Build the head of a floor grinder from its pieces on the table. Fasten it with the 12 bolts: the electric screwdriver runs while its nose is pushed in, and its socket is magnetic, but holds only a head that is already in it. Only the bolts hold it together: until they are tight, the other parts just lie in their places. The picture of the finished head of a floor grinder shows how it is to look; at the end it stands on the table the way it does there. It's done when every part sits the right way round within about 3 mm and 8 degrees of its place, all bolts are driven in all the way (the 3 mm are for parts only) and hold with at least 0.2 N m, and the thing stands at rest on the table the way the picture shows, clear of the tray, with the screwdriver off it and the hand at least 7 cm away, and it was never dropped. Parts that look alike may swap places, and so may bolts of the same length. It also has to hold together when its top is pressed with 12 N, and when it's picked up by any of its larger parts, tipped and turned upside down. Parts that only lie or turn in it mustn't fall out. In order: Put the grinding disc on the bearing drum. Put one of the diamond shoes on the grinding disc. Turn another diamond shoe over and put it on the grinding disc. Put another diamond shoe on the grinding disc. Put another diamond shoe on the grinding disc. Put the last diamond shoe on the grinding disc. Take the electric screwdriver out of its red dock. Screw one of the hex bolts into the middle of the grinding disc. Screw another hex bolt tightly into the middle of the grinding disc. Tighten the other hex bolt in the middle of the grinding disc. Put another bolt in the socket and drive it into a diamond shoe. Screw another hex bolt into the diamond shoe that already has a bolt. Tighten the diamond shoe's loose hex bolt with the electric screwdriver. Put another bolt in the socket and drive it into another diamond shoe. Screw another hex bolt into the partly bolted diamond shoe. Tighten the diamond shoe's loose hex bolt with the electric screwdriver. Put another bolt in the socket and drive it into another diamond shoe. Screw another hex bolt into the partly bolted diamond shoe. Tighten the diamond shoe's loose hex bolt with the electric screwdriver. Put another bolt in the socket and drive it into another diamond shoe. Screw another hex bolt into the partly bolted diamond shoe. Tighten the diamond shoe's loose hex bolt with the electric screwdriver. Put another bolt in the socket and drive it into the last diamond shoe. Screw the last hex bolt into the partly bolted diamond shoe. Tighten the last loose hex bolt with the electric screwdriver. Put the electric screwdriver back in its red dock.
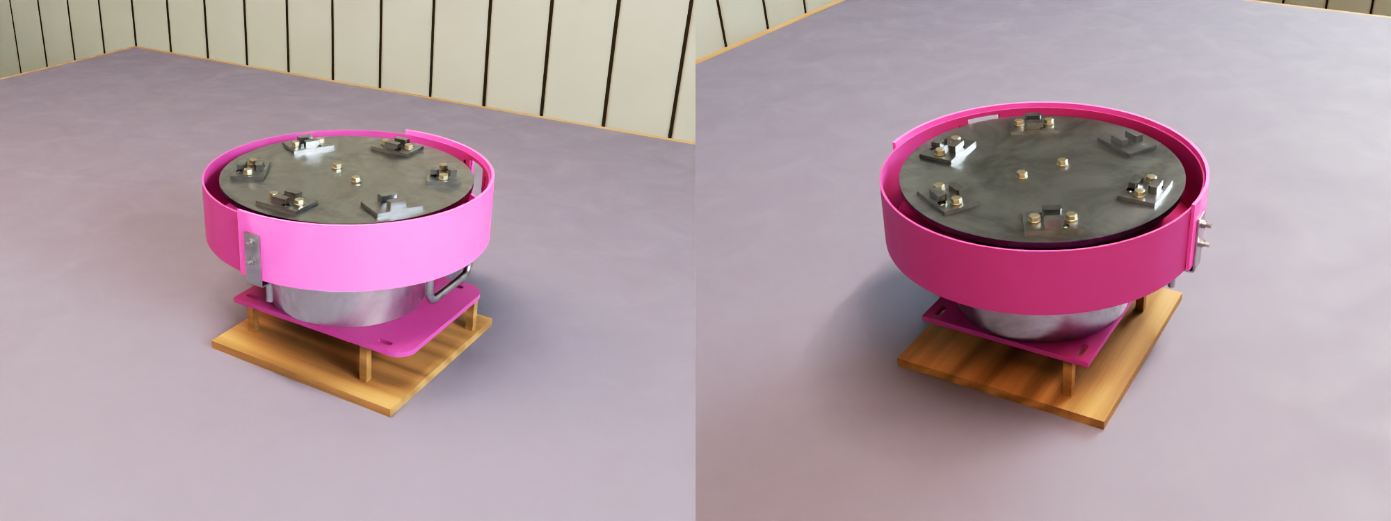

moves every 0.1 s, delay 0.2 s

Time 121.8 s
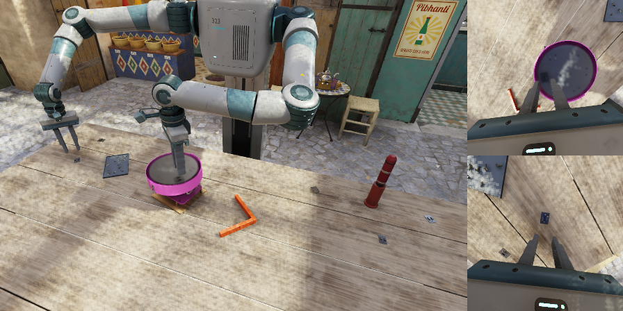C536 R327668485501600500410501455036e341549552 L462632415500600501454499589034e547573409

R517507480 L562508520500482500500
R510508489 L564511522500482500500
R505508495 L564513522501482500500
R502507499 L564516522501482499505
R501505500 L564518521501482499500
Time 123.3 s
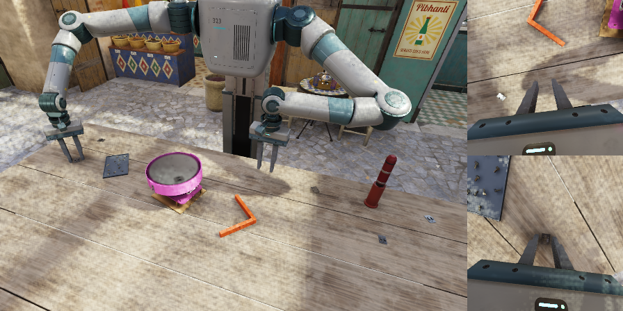C536 R333673477500600500410500456035e342552543 L537651438500600500406500533036e622583432

L558517509500482500500
L558517510500482499500
L560518514500482499500
L561518518500482500500
L559518523500484500500
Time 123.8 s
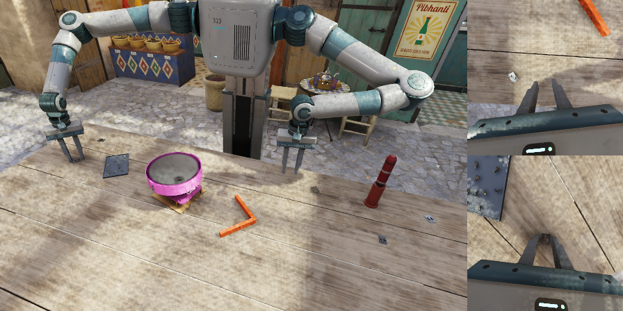C536 R333673477500600500410500456035e342552543 L559658441500600500401500510036e640575446

L554517525500486500500
L541515524500489500500
L528512521
L515508515
hold
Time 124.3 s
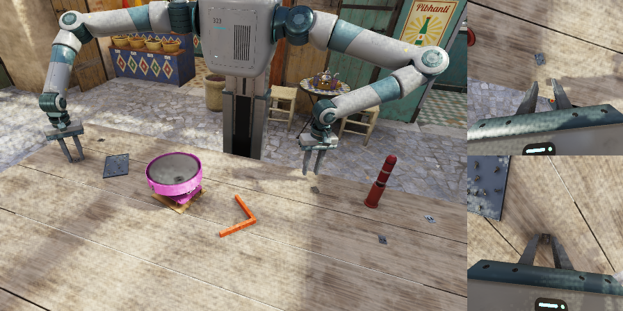C536 R333673477500600500410500456036e342552543 L581665450500600500401500489036e655561462

L502501504500499500500
hold
hold
hold
hold
hold
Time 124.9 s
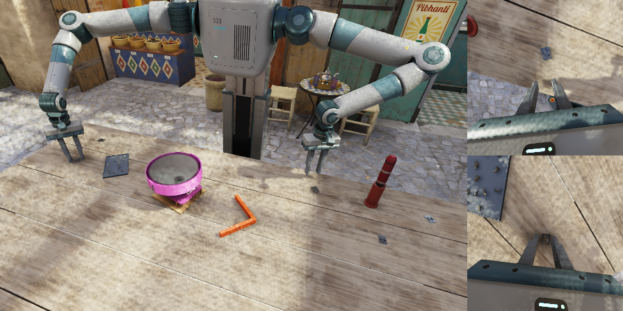C536 R333673477500600500410500456035e342552543 L583667453500600500401500487036e657558465

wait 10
R501501500
R501500500
R501499500
hold
R501499500500500500494
hold
R501499501500500500494
hold
R500498501500500500494
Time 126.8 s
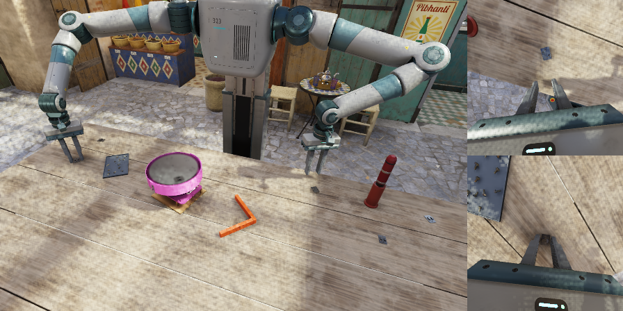C536 R333673477500600500410500456023e342552543 L583667452500600500401500487036e657558465

hold
hold
hold
R501499501500500500494
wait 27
R500496501
R501492500
R505485499500501500500
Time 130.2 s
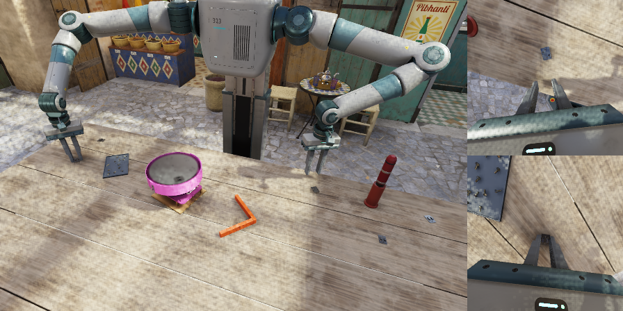C536 R333672477500600500410500456022e342552543 L583667453500600500401500487036e657558465

R511480497500502500500
R523476492500503500500e499489500
R535475488500505500500
R547476483500507500500
R555477480500508500500
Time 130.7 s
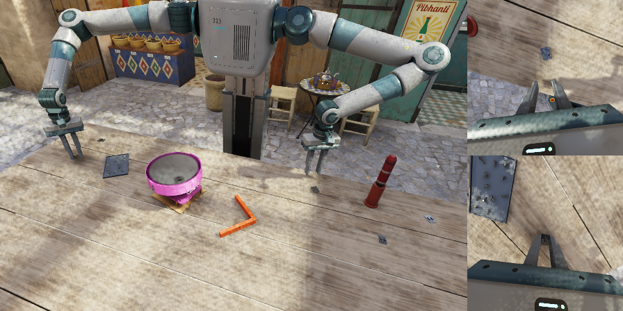C536 R337666475500600500409500458022e342549545 L583667453500600500401500487036e657558465

R559478478500508499500e502493477
R560479478500509499500
R560479478500509499500
R560479478500509500500
R560479478500509500500e507494463
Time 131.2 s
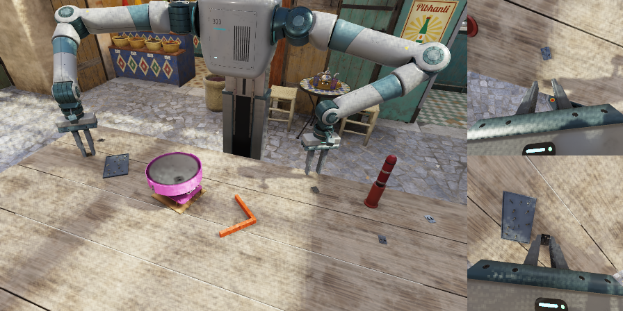C536 R357658467500600500405500468022e342547539 L583667453500600500401500487036e657559465

R560478478500509500500 Le498499497
R560478478500509499500
R560479478500509499500
R559480479500509499500
R560479479500509500500
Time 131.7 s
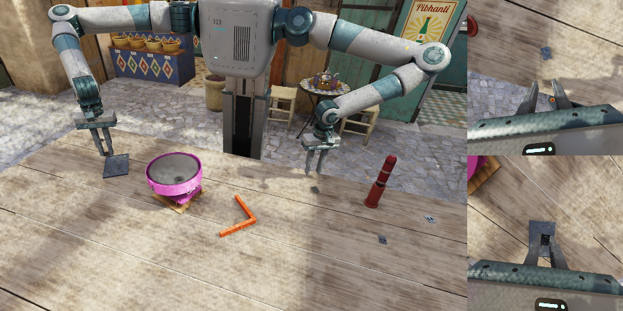C536 R382649457500600500402500481022e345544524 L583666453500600500401500487036e657558465

R560478479500509500500e521492450
R561478478500509500500
R560478478500509500500
R560480478500509499500
R558483479500508499500e532494452
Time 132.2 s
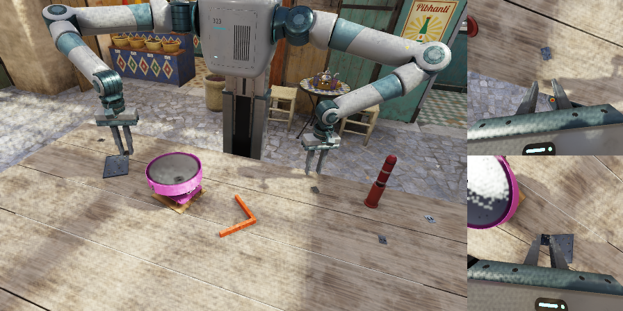C536 R406641447500600500400500494022e352541504 L583666452500600500401500487036e657558464

R556488480500508499500
R547496484500507500500
R537503488500505500500
R523508493499503500500
R512509497499502499500
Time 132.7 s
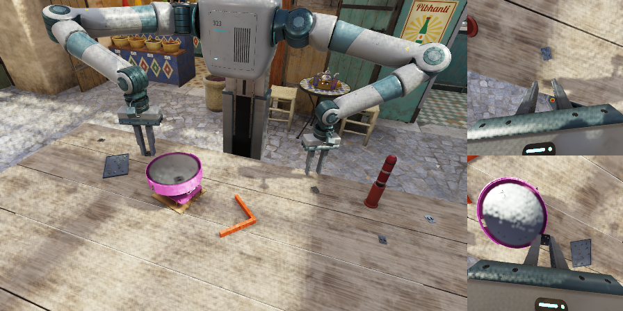C536 R429635438500600501400500505022e364540485 L583667452500600500401500487036e657559465

R504507499
hold
hold
hold
hold
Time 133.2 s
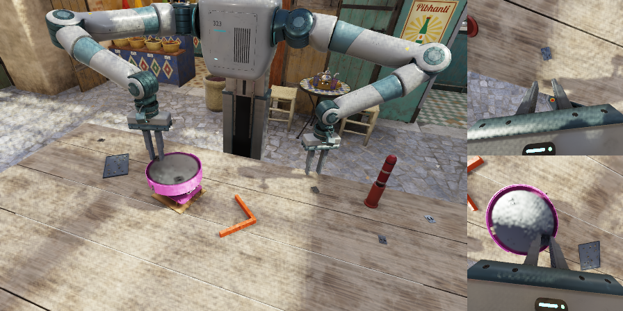C536 R435638436500600500400500509022e368542480 L583667452500600500401500487036e657559465

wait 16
R500500498
R500500494
R499501489
R499501486
R499502486
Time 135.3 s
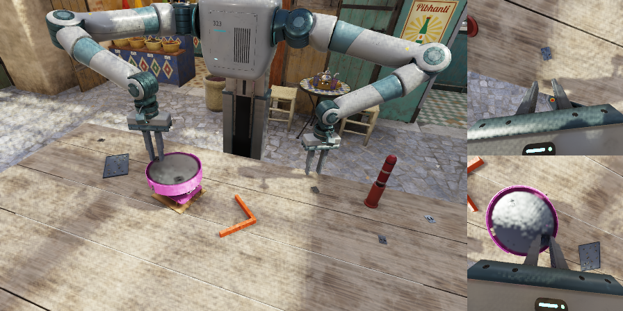C536 R435638435500600500400500509022e368542479 L583667452500600500401500487036e657559465

R499503489
R499505493
R499505497
R499504500
R499502501
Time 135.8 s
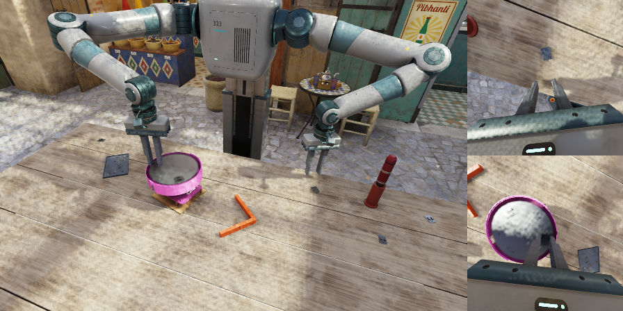C536 R435640429500600500400500509022e370544477 L583667452500600500401500487036e657559465

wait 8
R500500501
hold
R500501501
R499502501
hold
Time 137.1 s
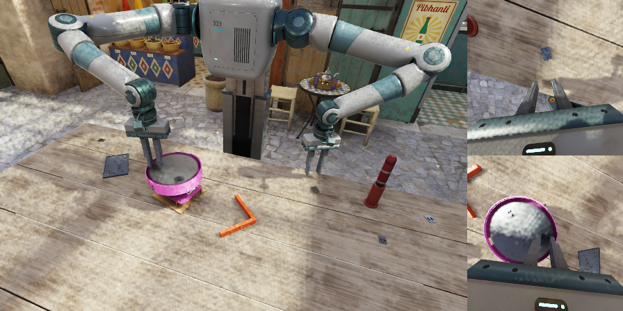C536 R435641429500600500400500509022e371545477 L583667452500600500401500487036e657559465

R499501501
hold
hold
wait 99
L499499496
R499500501 L499500490500499500500
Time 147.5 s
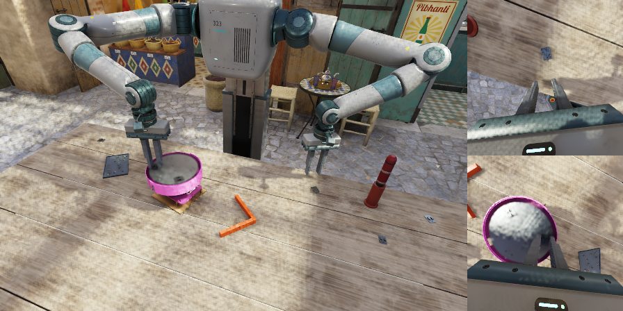C536 R435642429500600500400500509022e371545477 L583667452500600500401500487036e657559465

L499501480500497500500
L498502470500495500500
R500500501 L498503463500494500500
R500500501500500500514 L498504461500493499500
R500500501500500500503 L498506466
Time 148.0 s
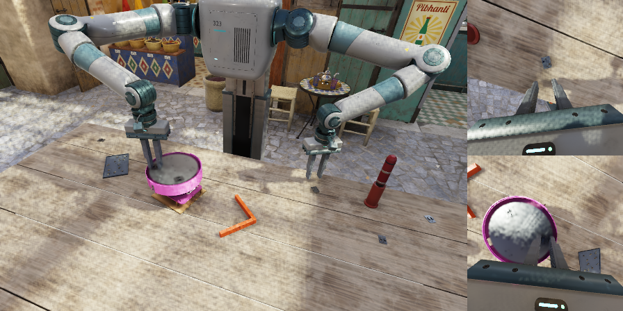C536 R435642429500600500400500509022e371545477 L583667445500600500401500484036e656560463

R499499501500500500494 L498507475499496500500
R499499501500500500494 L499509486
R499498502 L499509493
R500495502 L499508499
R500491502 L499506501
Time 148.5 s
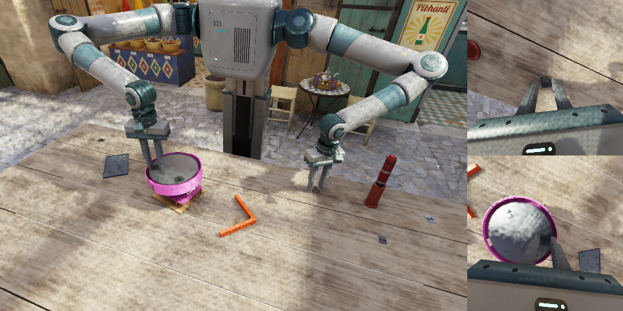C536 R435642429500600500400500509026e371545477 L582671434500600500403500477036e654564460

R500484501499498498500 L500504501
R501478501498496496500 L500503501
R502473502496491490500
R504470503493485483505
R506468503489479477500e464502545
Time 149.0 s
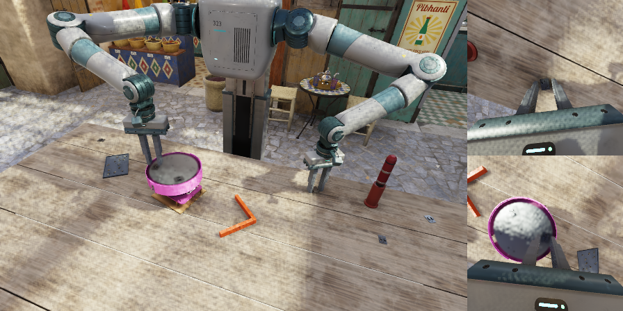C536 R435636429505600498400505504026e368542480 L582673433500600500403500477035e653565459

R507467503485476474500
R507466503482475472500
R507466503479475472500
R506465503476475472500
R505464503474476473500
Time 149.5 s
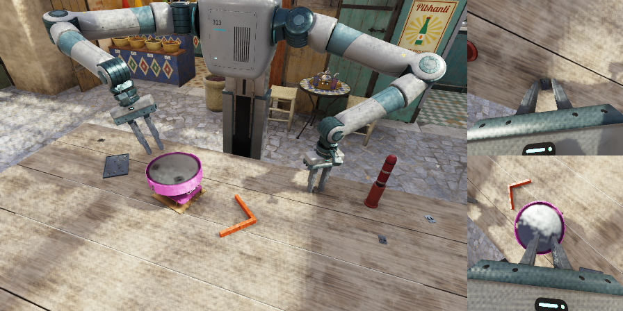C536 R438624430537592487409532473031e356544496 L582673433500600500403500477036e653565459

R505463503472478473503
R505463503471480474500
R504462503469483474496
R504462503467485475500
R503461504466487475500
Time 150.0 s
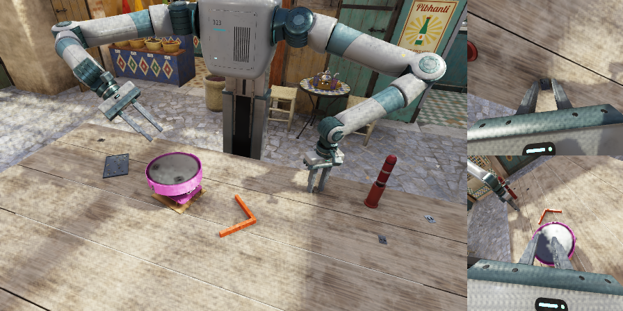C536 R440609431573564475440542432034e347556518 L582673433500600500403500477036e653565459

R503461504465489476500
R502461504465492476500
R501463504466494478500
R500469504471497481500
R500477504478498486500
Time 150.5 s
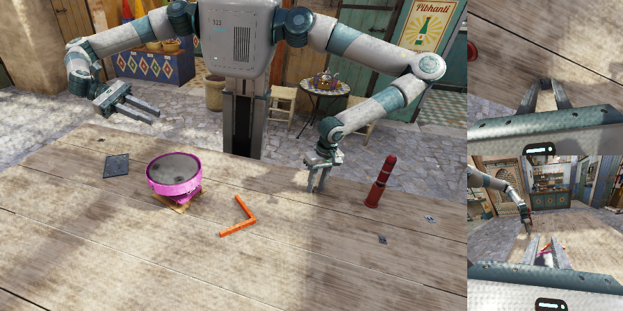C536 R441594432592523468464518409030e347573532 L582673433500600500403500477036e653565459

R500486503487499491500
hold
R501497501
R501498501499500499500
hold
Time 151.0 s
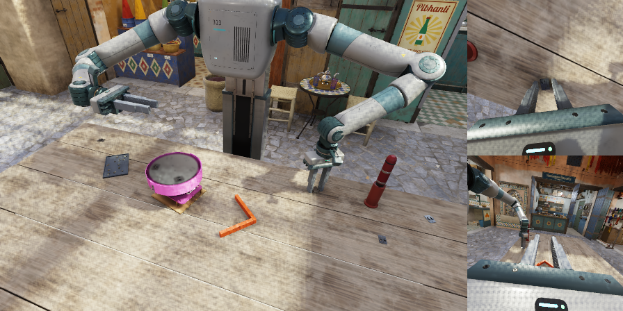C536 R441587433595501467467500405030e351585536 L582673433500600500403500477036e653565459

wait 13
L500501501
L500499501
L500497501
L500496501
L500496501500500500488
hold
